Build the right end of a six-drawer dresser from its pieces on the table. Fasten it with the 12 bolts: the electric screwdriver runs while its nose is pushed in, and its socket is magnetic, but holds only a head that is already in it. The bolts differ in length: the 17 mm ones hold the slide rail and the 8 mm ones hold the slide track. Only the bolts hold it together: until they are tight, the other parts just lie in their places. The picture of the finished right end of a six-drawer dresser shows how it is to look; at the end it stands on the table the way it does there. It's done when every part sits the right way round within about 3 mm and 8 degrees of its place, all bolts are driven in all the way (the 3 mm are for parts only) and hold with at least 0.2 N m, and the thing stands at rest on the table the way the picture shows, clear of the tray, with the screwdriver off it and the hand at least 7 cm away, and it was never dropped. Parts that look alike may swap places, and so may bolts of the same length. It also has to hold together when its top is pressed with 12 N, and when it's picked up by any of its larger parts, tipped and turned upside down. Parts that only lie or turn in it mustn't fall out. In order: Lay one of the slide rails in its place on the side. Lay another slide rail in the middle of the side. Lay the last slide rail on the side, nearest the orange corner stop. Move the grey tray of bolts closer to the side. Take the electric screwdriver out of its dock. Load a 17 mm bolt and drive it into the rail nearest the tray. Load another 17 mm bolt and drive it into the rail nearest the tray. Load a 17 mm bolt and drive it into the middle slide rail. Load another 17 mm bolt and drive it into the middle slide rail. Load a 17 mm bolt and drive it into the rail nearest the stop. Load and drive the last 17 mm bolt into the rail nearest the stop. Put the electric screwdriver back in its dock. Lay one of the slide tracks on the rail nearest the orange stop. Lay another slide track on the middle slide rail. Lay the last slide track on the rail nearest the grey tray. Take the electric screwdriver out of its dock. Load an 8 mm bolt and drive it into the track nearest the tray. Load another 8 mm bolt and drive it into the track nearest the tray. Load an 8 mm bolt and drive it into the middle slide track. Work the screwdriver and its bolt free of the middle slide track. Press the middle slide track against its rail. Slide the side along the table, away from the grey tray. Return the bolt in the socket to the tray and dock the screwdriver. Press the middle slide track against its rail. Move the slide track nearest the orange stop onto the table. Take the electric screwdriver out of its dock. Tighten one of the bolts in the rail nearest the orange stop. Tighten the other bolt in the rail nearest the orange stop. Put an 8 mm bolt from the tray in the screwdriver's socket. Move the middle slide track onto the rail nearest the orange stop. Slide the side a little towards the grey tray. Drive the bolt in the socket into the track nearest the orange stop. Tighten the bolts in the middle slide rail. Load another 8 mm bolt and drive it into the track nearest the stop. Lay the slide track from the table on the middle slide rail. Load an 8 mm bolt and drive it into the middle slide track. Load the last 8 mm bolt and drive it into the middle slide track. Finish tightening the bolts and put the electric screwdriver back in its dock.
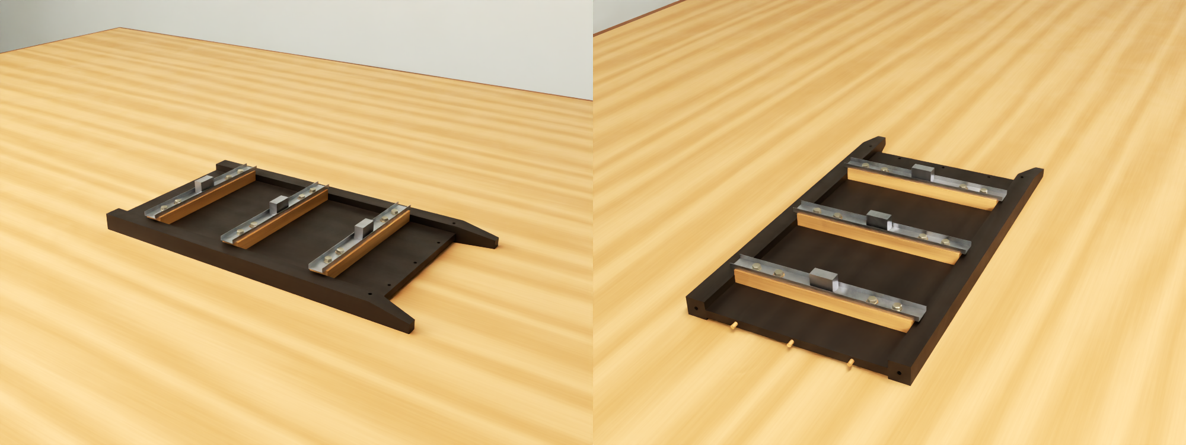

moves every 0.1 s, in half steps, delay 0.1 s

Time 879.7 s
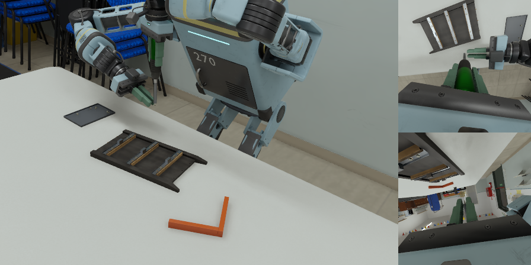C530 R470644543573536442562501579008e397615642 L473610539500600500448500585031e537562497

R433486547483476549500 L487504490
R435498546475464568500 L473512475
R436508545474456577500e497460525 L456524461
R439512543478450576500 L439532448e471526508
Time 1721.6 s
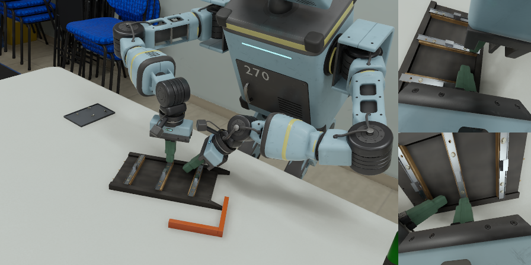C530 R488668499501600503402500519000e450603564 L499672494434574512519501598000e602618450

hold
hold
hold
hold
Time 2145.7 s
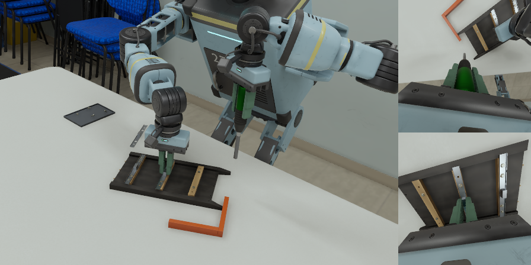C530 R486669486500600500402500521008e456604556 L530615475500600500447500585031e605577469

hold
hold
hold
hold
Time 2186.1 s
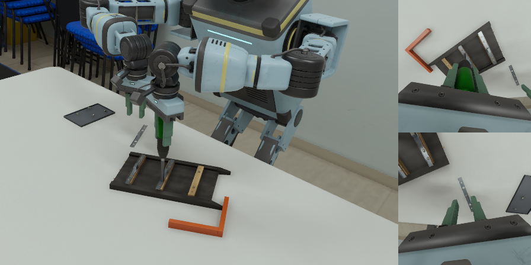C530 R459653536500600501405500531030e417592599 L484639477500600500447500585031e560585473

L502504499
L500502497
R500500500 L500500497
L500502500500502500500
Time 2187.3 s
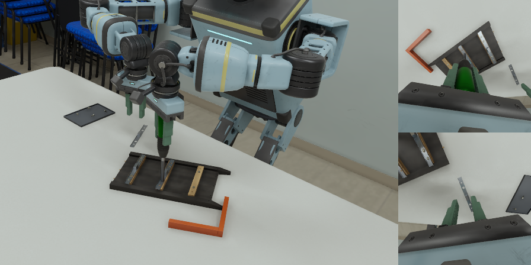C530 R459653536500600501405500531030e417592599 L484638476500600500448500585031e560585473

hold
hold
hold
hold
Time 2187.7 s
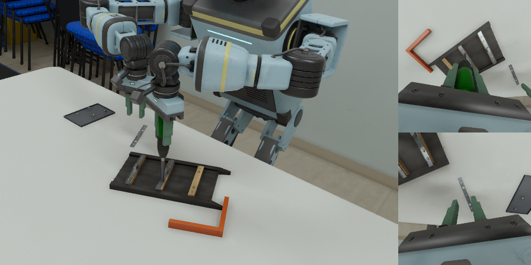C530 R459653536500600501405500531030e417592599 L484638476500600500448500585031e560585473

hold
hold
hold
hold
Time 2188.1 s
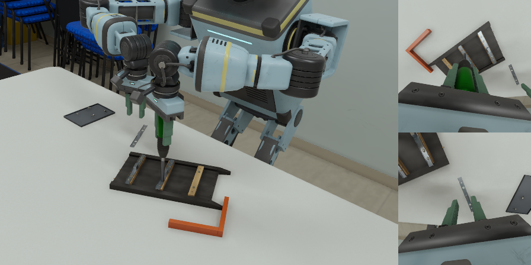C530 R459653536500600501405500531030e417592599 L484638476500600500448500585031e560585473

hold
hold
hold
hold
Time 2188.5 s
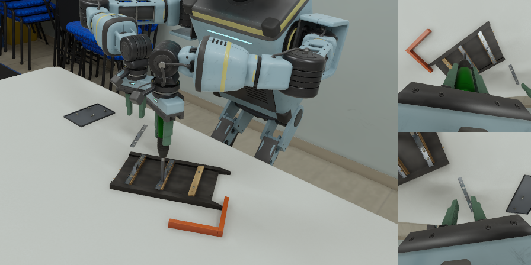C530 R459653536500600501405500531030e417592599 L484638476500600500448500585031e560585473

hold
hold
hold
hold
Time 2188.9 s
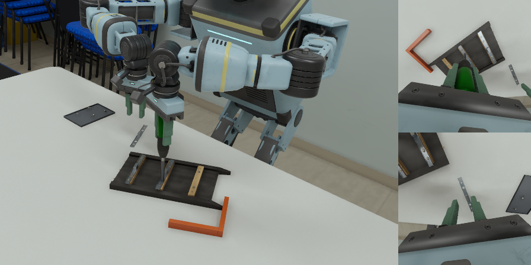C530 R459653536500600501405500531030e417592599 L484638476500600500448500585031e560585473

hold
hold
hold
hold
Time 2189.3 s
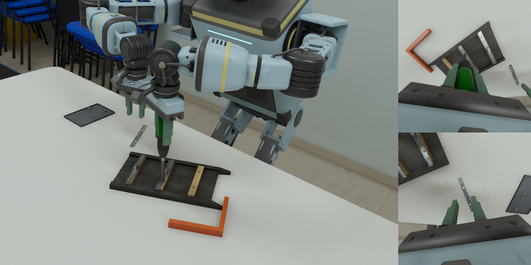C530 R459653536500600501405500531030e417592599 L484638476500600500448500585031e560585473

hold
hold
hold
hold
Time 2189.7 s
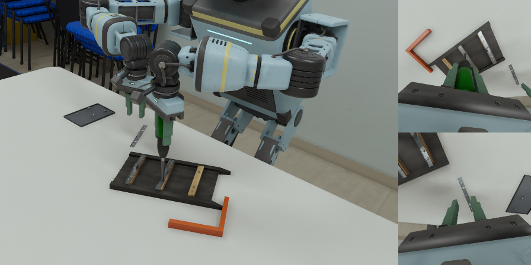C530 R459653536500600501405500531030e417592599 L484638476500600500448500585031e560585473

hold
hold
hold
hold
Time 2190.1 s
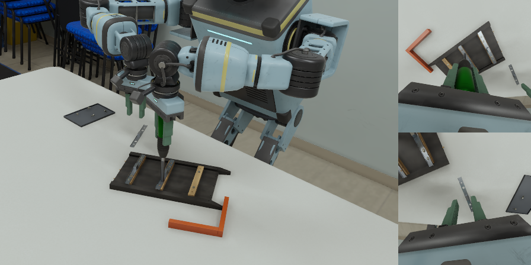C530 R459653536500600501405500531030e417592599 L484638476500600500448500585031e560585473

hold
hold
hold
hold
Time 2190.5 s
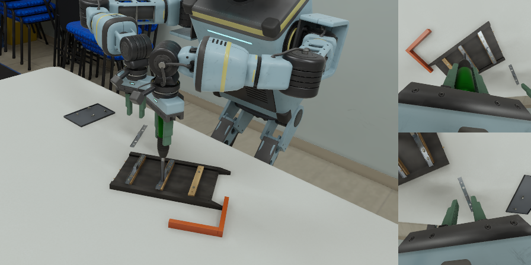C530 R459653536500600501405500531030e417592599 L484638476500600500448500585031e560585473

hold
hold
hold
hold
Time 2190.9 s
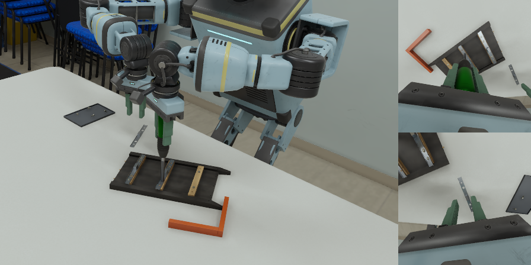C530 R459653536500600501405500531030e417592599 L484638476500600500448500585031e560585473

hold
hold
hold
hold
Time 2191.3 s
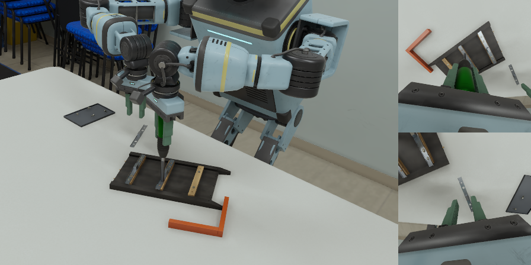C530 R459653536500600501405500531030e417592599 L484638476500600500448500585031e560585473

hold
hold
hold
hold
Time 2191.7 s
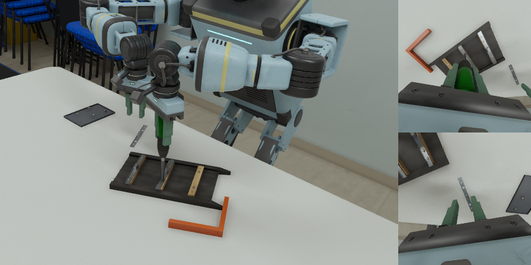C530 R459653536500600501405500531030e417592599 L484638476500600500448500585031e560585473

hold
hold
hold
hold
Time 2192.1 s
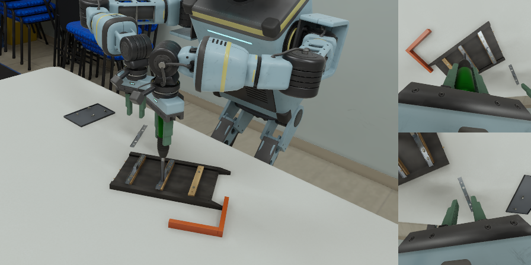C530 R459653536500600501405500531030e417592599 L484638476500600500448500585031e560585473

hold
hold
hold
hold
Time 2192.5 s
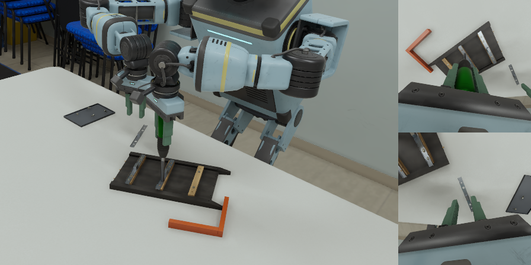C530 R459653536500600501405500531030e417592599 L484638476500600500448500585031e560585473

hold
hold
hold
hold
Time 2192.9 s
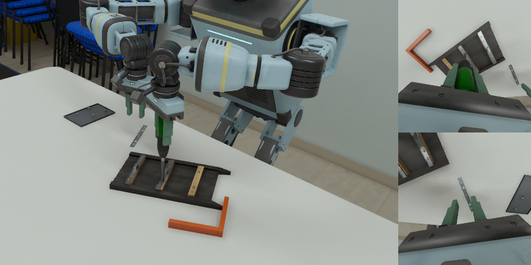C530 R459653536500600501405500531030e417592599 L484638476500600500448500585031e560585473

hold
hold
hold
hold
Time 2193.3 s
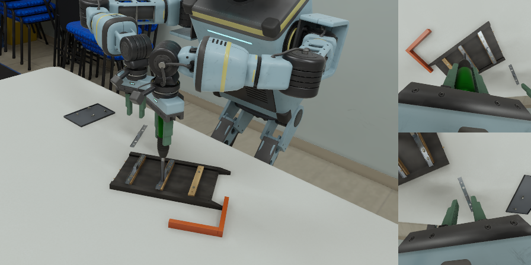C530 R459653536500600501405500531030e417592599 L484638476500600500448500585031e560585473

hold
hold
hold
hold
